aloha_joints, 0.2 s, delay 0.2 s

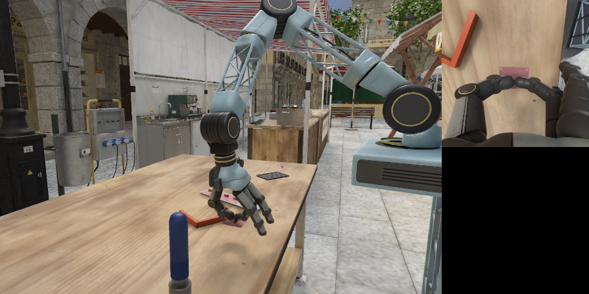R joints 0 50 47 121 -58 50 -94, 471 290 828, -7 -19 -98, -100 -3 7, 0, tips 0 -15 158, 30 95 176, 0 9 160, -30 94 176. Torso joints 505. Base. Camera 82 1012 1177, 51 -84 -16, -86 -52 0
[-0.008, 0.870, 0.824, 2.109, -1.005, 0.874, -1.642, 0.00, 0.000, -0.015, 0.158, 0.030, 0.095, 0.176, 0.000, 0.009, 0.160, -0.030, 0.094, 0.176, 0.505, 0.000, 0.000, 0.000]

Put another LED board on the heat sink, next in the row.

[0.152, 0.832, 0.823, 2.214, -1.211, 0.836, -2.031, 0.00, 0.000, -0.008, 0.154, 0.030, 0.095, 0.176, 0.000, -0.001, 0.155, -0.030, 0.094, 0.176, 0.506, 0.000, 0.000, 0.000]
